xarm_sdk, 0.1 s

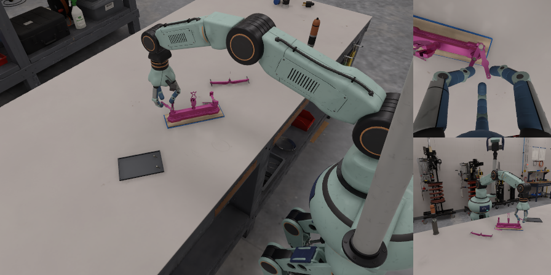R 664 29 87, 0 1 -100, 78 62 0, 32, tips 0 -24 147, 21 12 147, -20 12 146. Base. Camera -14 649 836, 42 -54 -73, -79 -61 -1
arm.set_servo_cartesian([663.7, 28.7, 87.2, 179.9, -0.3, 128.7])
arm.set_gripper_position(190)
arm.move_thumb(0.0, -23.6, 146.5)
arm.move_index(21.3, 12.1, 146.6)
arm.move_middle(-20.4, 11.8, 146.4)
base.move(0.0, 0.0, 0.0)

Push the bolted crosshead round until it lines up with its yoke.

arm.set_servo_cartesian([664.2, 26.9, 87.1, 179.9, -0.2, 128.7])
arm.set_gripper_position(200)
arm.move_thumb(0.0, -25.8, 146.5)
arm.move_index(21.2, 11.9, 146.5)
arm.move_middle(-21.1, 12.3, 146.3)
